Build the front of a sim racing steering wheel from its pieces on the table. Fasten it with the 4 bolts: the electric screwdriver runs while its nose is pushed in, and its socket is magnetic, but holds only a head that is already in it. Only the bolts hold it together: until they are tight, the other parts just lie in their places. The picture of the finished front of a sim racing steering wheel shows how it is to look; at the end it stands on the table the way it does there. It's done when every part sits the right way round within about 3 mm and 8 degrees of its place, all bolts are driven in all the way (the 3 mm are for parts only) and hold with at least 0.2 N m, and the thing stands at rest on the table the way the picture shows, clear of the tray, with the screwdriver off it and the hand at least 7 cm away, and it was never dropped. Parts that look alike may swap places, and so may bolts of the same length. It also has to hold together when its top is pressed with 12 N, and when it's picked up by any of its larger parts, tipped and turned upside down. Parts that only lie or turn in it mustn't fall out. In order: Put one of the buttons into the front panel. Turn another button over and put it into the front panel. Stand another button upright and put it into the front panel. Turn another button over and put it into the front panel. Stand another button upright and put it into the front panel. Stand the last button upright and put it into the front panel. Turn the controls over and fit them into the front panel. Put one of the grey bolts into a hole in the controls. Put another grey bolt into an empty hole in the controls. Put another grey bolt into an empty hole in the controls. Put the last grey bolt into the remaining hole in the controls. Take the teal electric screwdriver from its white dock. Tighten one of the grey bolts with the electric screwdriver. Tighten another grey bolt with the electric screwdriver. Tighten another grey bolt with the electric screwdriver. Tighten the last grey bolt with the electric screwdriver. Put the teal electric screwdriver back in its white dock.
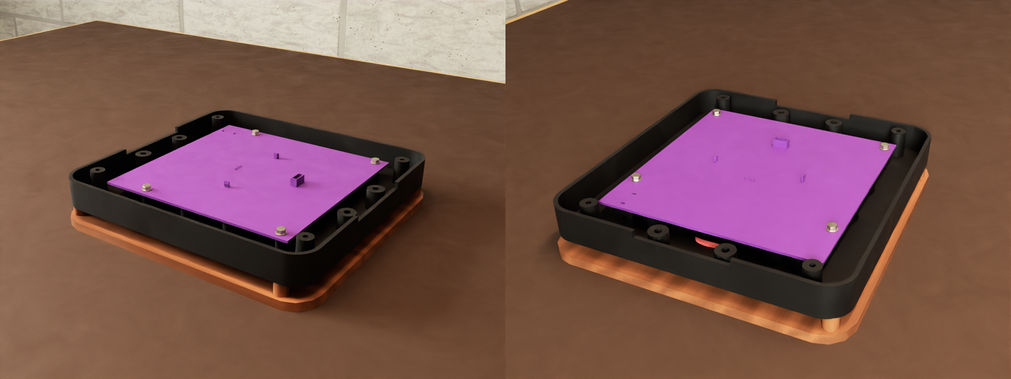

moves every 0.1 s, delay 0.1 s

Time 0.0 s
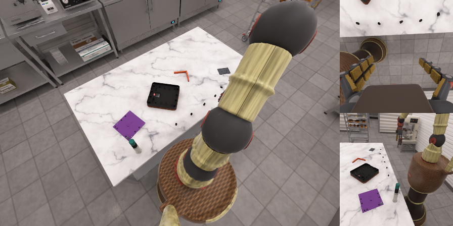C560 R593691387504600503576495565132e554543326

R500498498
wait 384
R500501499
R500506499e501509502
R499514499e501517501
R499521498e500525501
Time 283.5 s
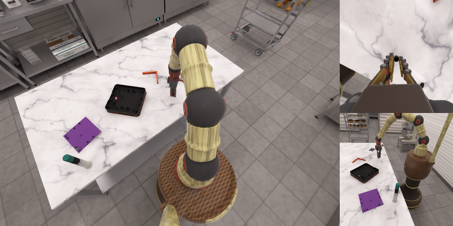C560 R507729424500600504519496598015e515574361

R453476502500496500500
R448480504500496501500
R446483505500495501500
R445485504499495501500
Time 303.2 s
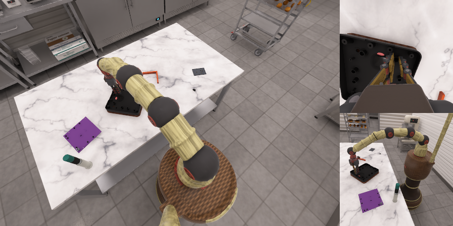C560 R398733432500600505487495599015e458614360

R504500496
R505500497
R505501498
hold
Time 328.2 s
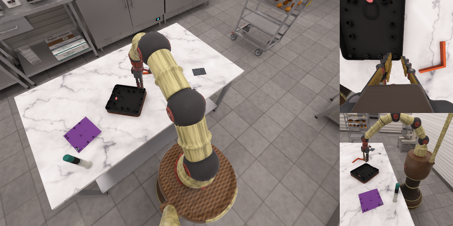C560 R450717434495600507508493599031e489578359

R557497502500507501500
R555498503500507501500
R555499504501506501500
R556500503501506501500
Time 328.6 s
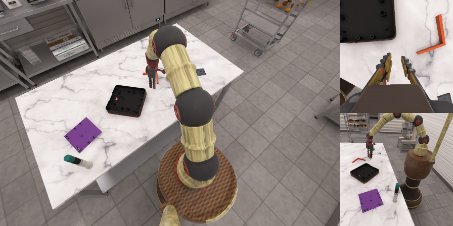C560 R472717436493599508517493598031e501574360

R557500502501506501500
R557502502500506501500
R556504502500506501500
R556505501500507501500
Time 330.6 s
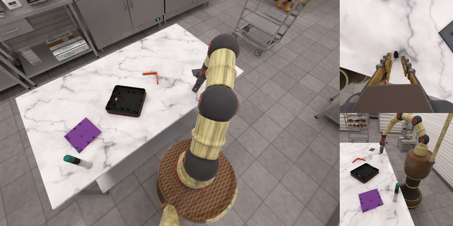C560 R553736441487598513547494588031e547586367

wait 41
R500500499
R500502499
R500504498
R500506498500500500500
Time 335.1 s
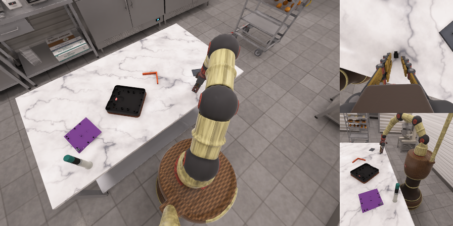C560 R553737441487598513547494588031e547586367

R500508498
R500508498500500500479
R500506498
R501503498
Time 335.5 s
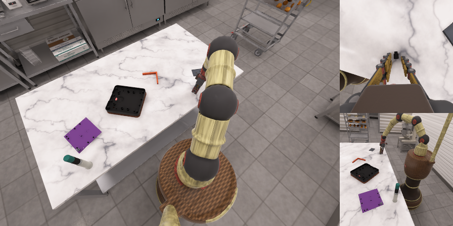C560 R553741440487598513547495588031e547589368

hold
hold
hold
R499498499
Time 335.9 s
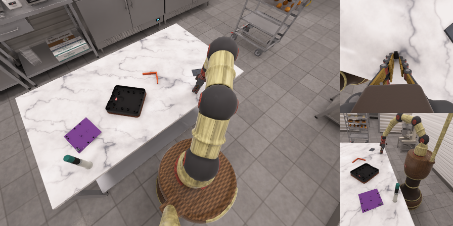C560 R553741440487598513547495588016e548590369

hold
hold
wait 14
R500495499
R500492498499500499500
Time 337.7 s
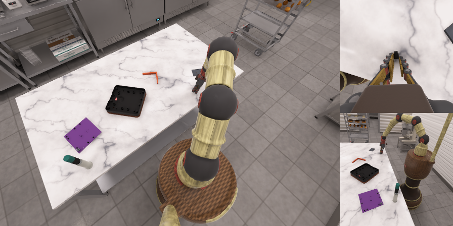C560 R553741440487598513547495588016e548590369

R497485497498499496500
R493478495496498493500
R487472493495498488500
R482470491493497485500
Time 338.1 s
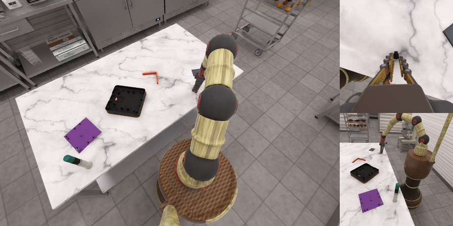C560 R552737439492599510546495589016e544586368

R476473488492496482500
R473475488493496481500
R471479487494496480500
R470482486494496480500
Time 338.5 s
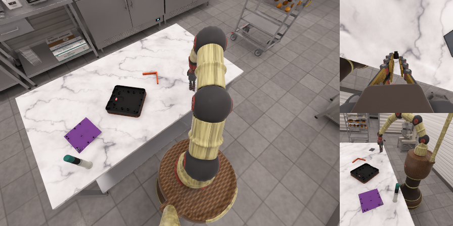C560 R546727436510599502541494591016e531578366

R469486484494497480500
R468489485494497480500
R466493486493497480500
R465496486493497481500
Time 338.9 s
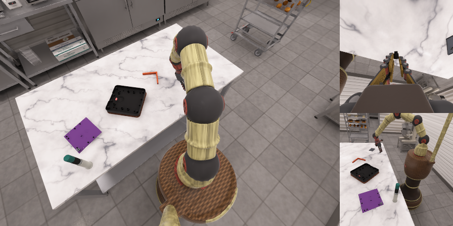C560 R533720430540592495534491594016e515578365

R465499486493497481500
R466502485493497481500
R467505485492497481500
R468507486492497481500
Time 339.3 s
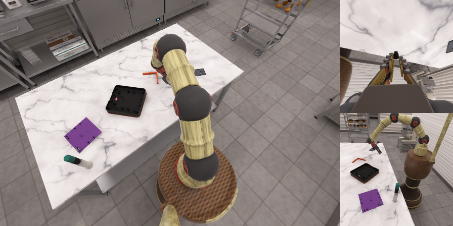C560 R520719425562577489527492596016e498588367

R469511486492497481500
R471516484492497481500
R475521484492498482500
R479524487493498483500
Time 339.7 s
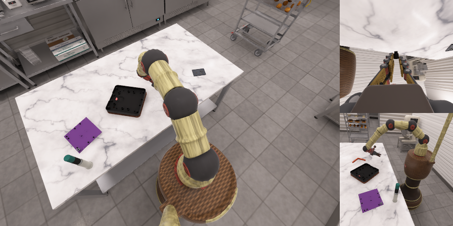C560 R510722420579560484523496597016e483606370

R485525490494498486500
R491522493495499489500
R496516496
R499509497499500498500
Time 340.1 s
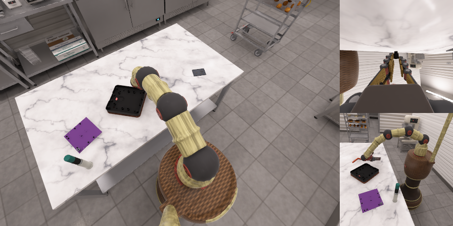C560 R502731416591538482520501598016e474628370

R501503498
hold
hold
hold
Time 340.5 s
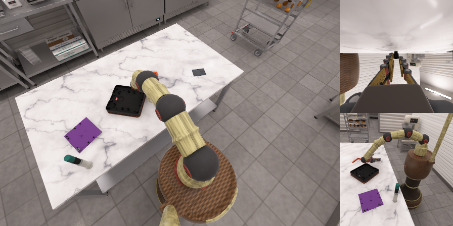C560 R501734416591536481520501598016e473633370

hold
R500499499
R500500499
R500501499
R501502499
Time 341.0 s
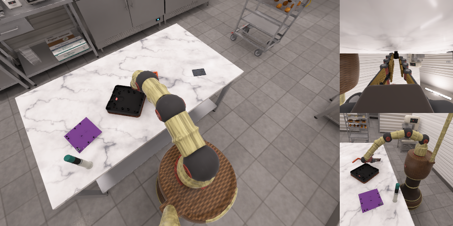C560 R501735416591536481520501598016e473633370

R501502499
R501502498
R501498499
hold
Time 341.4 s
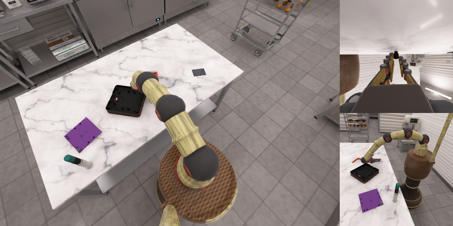C560 R501736416592536481520501598016e473634371

hold
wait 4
R501498499500500500515
R501498499500500500514
hold
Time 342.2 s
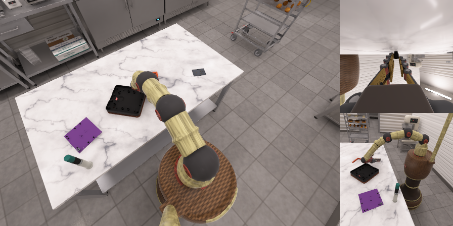C560 R501735416591536481520501598016e473634371

hold
hold
hold
hold
